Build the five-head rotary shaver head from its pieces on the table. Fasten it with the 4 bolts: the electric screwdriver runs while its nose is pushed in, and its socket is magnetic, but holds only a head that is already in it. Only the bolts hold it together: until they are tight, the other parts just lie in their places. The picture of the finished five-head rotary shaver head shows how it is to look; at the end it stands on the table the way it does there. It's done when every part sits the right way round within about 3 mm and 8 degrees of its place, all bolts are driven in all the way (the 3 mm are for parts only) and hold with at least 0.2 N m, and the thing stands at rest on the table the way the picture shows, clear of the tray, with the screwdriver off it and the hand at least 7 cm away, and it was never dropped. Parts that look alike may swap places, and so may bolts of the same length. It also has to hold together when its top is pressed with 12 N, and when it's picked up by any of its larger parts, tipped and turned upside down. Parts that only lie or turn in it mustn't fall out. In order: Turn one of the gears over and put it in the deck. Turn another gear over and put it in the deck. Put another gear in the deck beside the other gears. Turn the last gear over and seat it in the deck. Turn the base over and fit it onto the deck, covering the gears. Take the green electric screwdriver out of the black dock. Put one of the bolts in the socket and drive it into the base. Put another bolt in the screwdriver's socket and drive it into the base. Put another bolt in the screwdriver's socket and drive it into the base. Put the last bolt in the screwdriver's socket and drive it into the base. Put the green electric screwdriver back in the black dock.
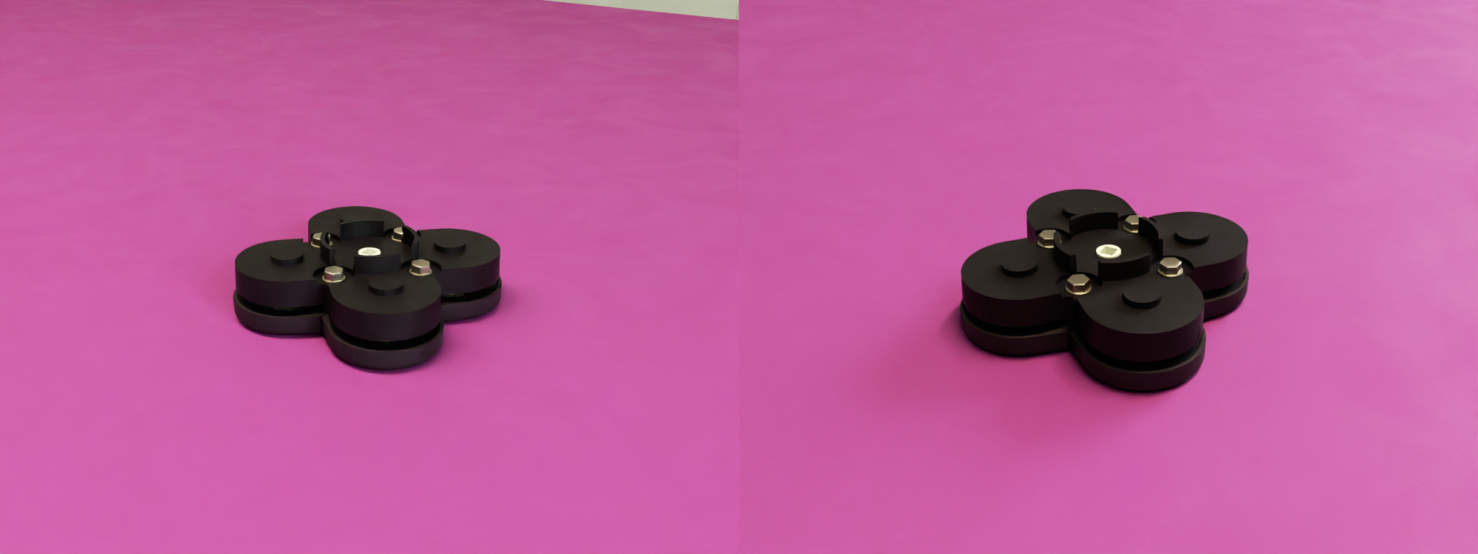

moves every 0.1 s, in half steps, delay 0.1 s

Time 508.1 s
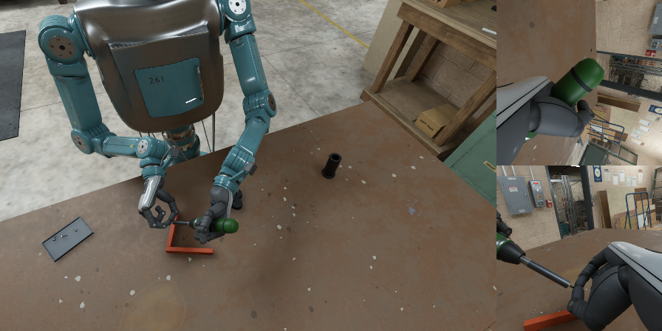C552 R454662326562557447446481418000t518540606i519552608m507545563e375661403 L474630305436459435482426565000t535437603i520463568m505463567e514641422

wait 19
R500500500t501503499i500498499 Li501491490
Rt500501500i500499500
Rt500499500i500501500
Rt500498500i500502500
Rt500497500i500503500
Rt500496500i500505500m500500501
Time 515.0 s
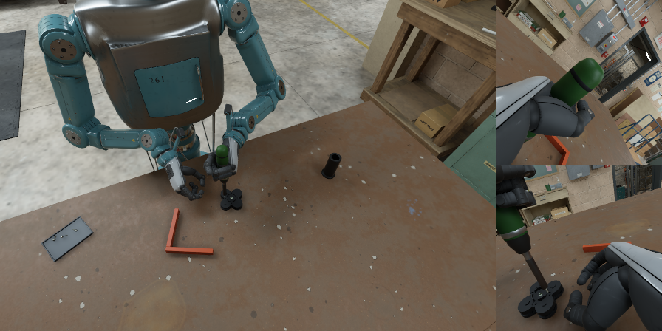C552 R472674361582557493491500400004t518533606i518561608m507543574e365661409 L474639350417502444444488582000t535436603i520463568m506463567e527654462

hold
hold
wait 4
Lm500491490
hold
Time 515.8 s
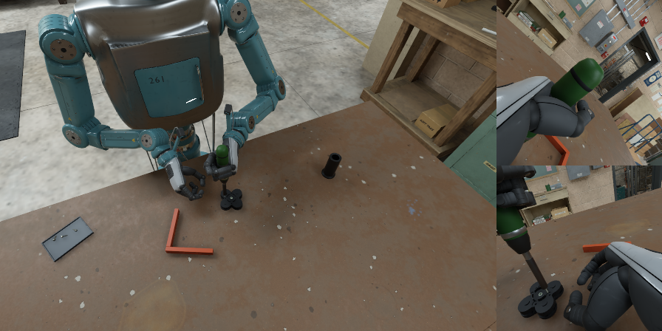C552 R472674361582557493491500400004t518533606i518561608m507543574e365661409 L474639350417502444444488582000t535436603i520463568m506463567e527654462

hold
hold
hold
hold
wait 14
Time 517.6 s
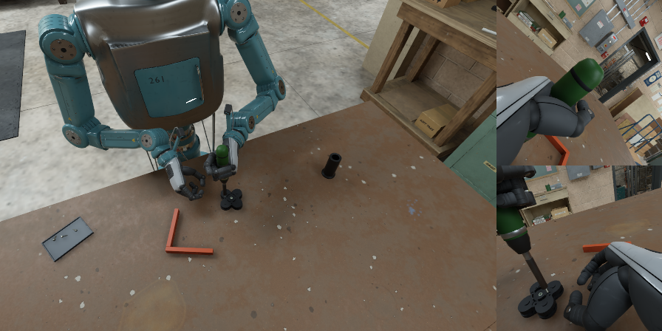C552 R472674361582557493491500400004t518533606i518561608m507543574e365661409 L474639350417502444444488582000t535436603i520463568m505463567e527654462

L500500500
L502504499
L502508499
L502510499
L502508499
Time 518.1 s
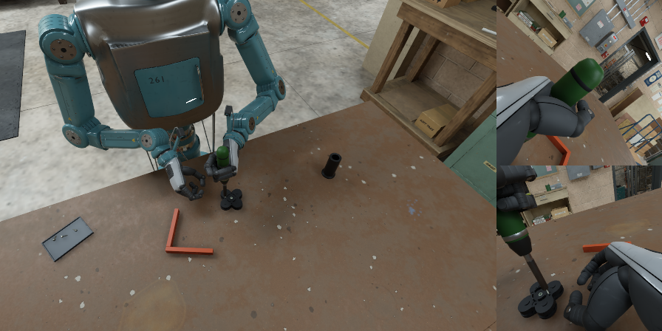C552 R472674361582557493491500400004t518533606i518561608m507543574e365661409 L474640350417502444444488582000t535436603i520463568m505463567e527654462

L500504500
L500502500
L500502500
L500504500
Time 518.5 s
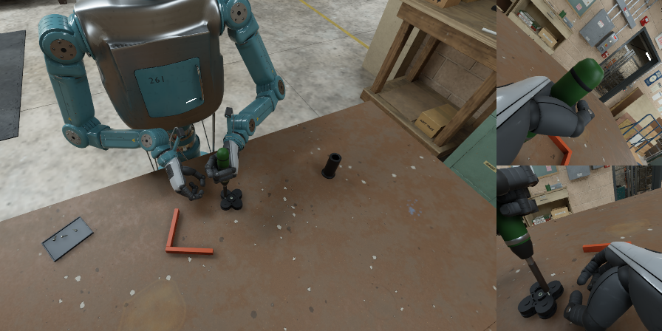C552 R472674361582557493491500400004t518533606i518561608m507543574e365661409 L475641350417502444444488582000t535436603i520463568m505463567e527654462

hold
hold
hold
Lm501490491
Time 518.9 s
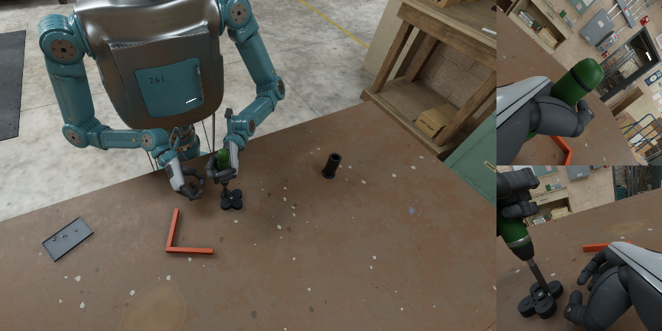C552 R472674361582557493491500400004t518533606i518561608m507543574e365661409 L474642350417502444444488582000t535436603i520463568m505463567e527654462

Le473514507
hold
R500500500 Li501492490
hold
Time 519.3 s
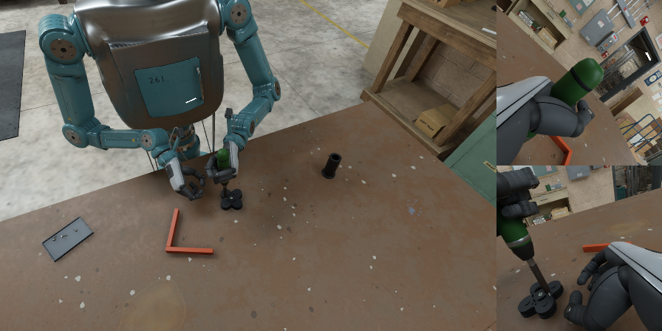C552 R472674361582557493491500400004t518533606i518561608m507543574e365661409 L474642350417502444444488582000t535436603i520463568m506463567e523656463

hold
hold
hold
hold
hold
hold
Lm500491490
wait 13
Lm500490491
hold
hold
hold
